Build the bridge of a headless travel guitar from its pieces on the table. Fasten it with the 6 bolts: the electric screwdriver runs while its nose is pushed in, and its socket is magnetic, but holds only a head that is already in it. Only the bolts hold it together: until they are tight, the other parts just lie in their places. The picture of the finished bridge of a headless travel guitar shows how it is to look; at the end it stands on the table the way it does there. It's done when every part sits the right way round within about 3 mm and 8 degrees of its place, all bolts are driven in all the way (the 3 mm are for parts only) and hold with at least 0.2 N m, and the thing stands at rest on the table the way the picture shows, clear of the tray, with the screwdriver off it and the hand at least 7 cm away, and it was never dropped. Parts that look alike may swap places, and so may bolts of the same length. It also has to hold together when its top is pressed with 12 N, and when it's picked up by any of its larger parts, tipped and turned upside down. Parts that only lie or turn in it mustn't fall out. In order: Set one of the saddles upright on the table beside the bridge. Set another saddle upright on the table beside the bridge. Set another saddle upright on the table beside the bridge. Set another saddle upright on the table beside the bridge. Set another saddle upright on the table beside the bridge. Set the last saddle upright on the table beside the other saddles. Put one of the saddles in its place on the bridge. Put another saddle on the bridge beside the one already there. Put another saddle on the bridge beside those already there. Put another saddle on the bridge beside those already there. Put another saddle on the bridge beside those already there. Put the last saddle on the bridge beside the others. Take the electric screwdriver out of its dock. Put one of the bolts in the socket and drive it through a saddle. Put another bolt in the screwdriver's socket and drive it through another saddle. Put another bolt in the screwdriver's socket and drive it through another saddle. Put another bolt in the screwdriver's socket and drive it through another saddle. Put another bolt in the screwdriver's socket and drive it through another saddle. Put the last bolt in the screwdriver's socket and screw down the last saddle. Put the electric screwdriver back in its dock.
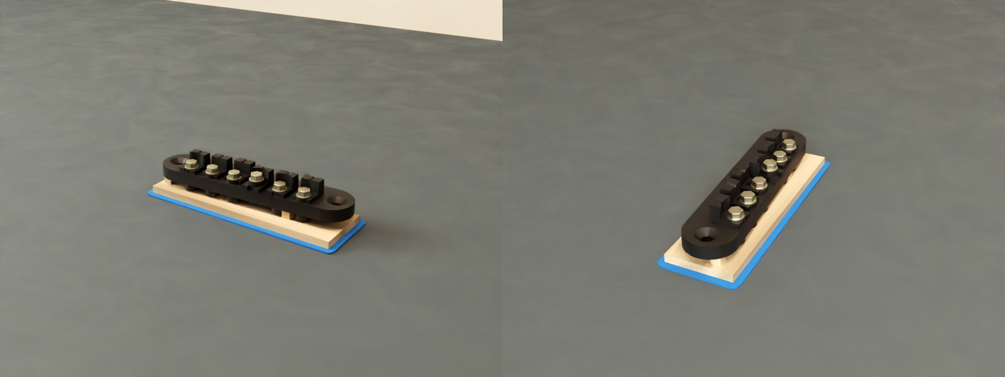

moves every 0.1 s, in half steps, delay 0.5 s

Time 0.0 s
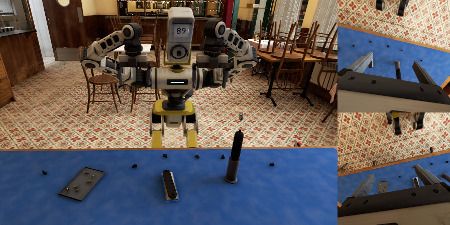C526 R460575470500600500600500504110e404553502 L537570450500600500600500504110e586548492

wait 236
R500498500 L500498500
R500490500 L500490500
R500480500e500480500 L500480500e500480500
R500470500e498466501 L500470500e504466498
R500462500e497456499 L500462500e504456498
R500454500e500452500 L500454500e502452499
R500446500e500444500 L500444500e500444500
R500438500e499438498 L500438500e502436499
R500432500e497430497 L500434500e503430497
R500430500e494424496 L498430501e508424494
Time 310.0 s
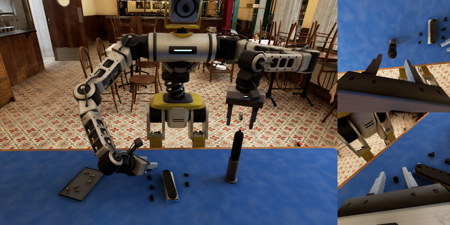C526 R481638417552553567579500439046e421575435 L558588404500600500405500530062e619539442

R513494461459462517494
R512498459458460515500
R509500458457460511500
R511500457455460507500
R511500457453458504500
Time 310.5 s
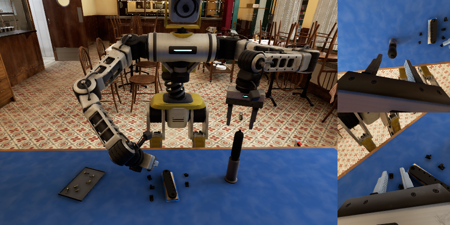C526 R482634411531571563590499456034e423569430 L558588404500600500405500530062e619539442

R514502458453458502500
R514502458453460498503
R513502457453460493500
R512500455454458490496
R514504458456458485500
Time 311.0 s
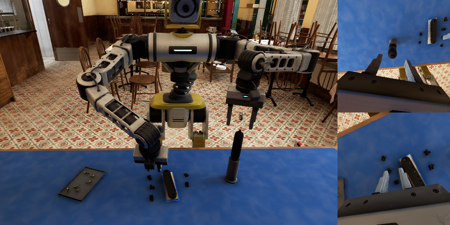C526 R486634400504594535600499493028e429561424 L558588404500600500405500530062e619539442

R514506458457458482500
R510510460460460479500
R513510461461460476500
R511514466468466477500
R507516472474474481500
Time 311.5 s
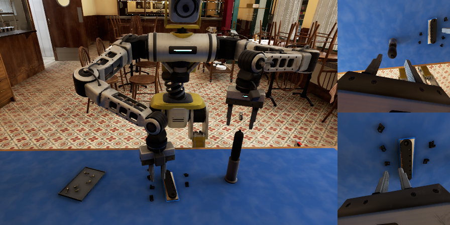C526 R489634388504600492594499533027e427558424 L558588404500600500405500530062e619539442

R503514483483484488500
R500510491493492494500
R501506497
hold
hold
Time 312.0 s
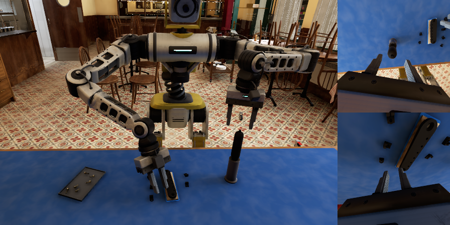C526 R493637378531588464577499564027e418560429 L558588404500600500405500530062e619539442

hold
hold
hold
hold
hold
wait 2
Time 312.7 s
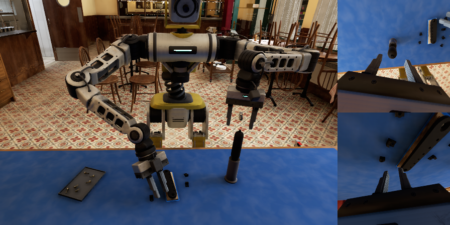C526 R493639376536585462573500568027e417562431 L558588404500600500405500530062e619539442

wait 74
R499498503503504501500
R496494506506510504500
R491494513513520509500
R485494525523534516500
R479498532531544519500
R475500536535550519500
R473506537539552517500
R475510538541550512500
R481514531535540508500
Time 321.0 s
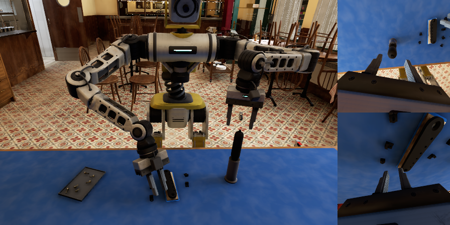C526 R491638379528589465581499559027e417562430 L558588404500600500405500530062e619539442

R487518524524530504500
R491518513514518502500
R497514503
R501508502
R500504500500500500500
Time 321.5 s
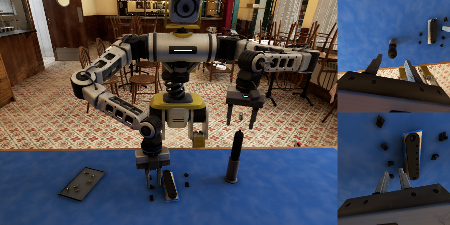C526 R485639388503600491599499517027e423561426 L558588404500600500405500530062e619539442

hold
R500500500
hold
hold
hold
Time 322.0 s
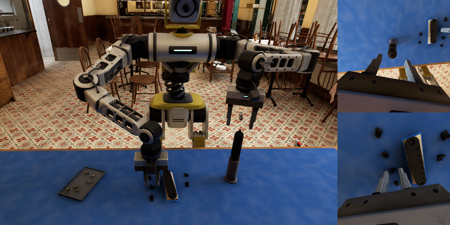C526 R484643391501600500600499506027e425563426 L558588404500600500405500530062e619539442

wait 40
R500504500
R500508500
R500510500500502500500
R500510500
R500510500
R500510500
R500510500500502500500
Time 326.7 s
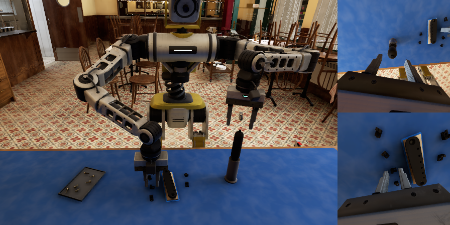C526 R484643391501600500600499506027e425563426 L558588404500600500405500530062e619539442

R500510500
R500508500
R500500500
hold
hold
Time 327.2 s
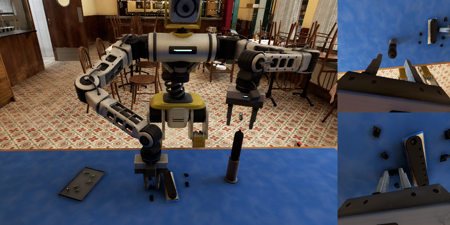C526 R484646391501600500600499505027e426565426 L558588404500600500405500530062e619539442

hold
hold
hold
R500500500500500500497
hold
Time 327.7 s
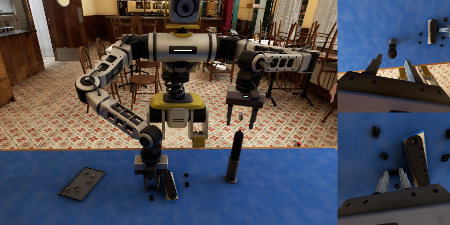C526 R484646391501600500600499504027e426565426 L558588404500600500405500530062e619539442

R500500500500500500497
hold
R500500500500500500497
hold
R500500500500500500497
hold
R500500500500500500497
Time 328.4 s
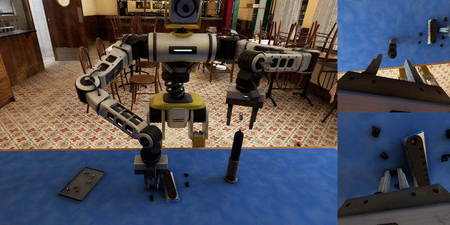C526 R483646391501600500600499504021e426565427 L558588404500600500405500530062e619539442

hold
R500498500
R500492500
R500484500
R500476500500500500497
R500470500
R500472500
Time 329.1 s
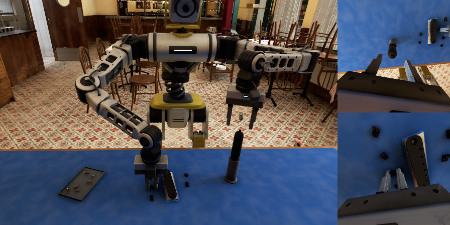C526 R484646391501600500600499504016e426565427 L558588404500600500405500530062e619539442

R500480500
R502488499
hold
R500500500
hold
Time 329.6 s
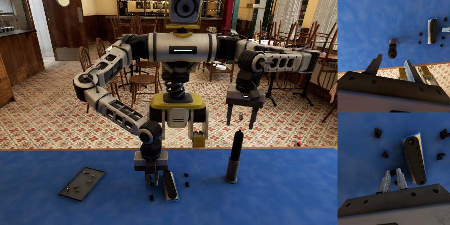C526 R484642391501600500600499504016e425563426 L558588404500600500405500530062e619539442

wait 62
R503496501500498500500
R508492503500496500500
R524488513500490500500
R541486523501484502500
R554490530501482502500
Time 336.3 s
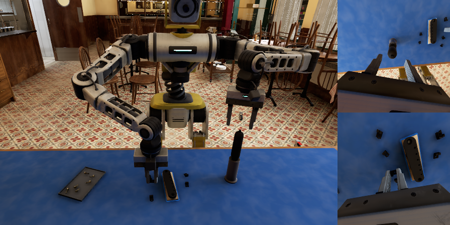C526 R484639391501600500600499504016e424562426 L558588404500600500405500530062e619539442

R559498532500486500500
R547508527500492500500
R533514518500496500500
R515518509
R505518502
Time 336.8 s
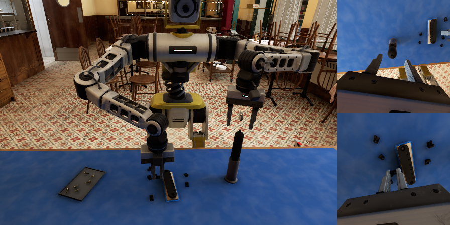C526 R490636394500600500599500513016e427561425 L558588404500600500405500530062e619539442

R500514500
R500510500
hold
hold
hold
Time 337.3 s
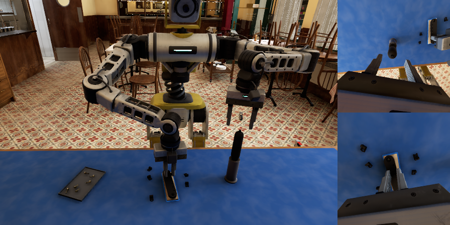C526 R499639399500600500598500518016e434563423 L558588404500600500405500530062e619539442

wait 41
R500502500
R500504500
R501508502
R501508502
hold
R500500500
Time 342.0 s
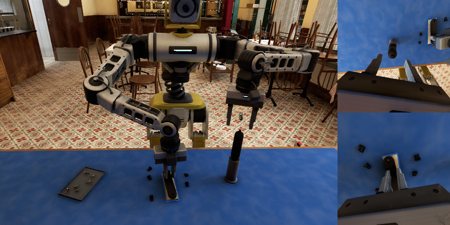C526 R499641399500600500598500519016e435564423 L558588404500600500405500530062e619539442

hold
hold
hold
hold
hold
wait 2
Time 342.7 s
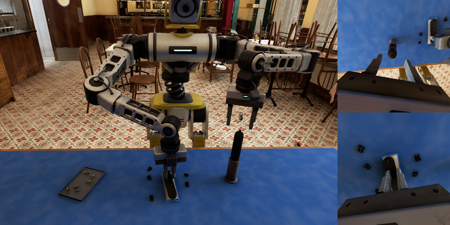C526 R499642399500600500598500519016e435565423 L558588404500600500405500530062e619539442

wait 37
R500498500497498499500
hold
hold
hold
R499502498
hold
hold
hold
hold
hold
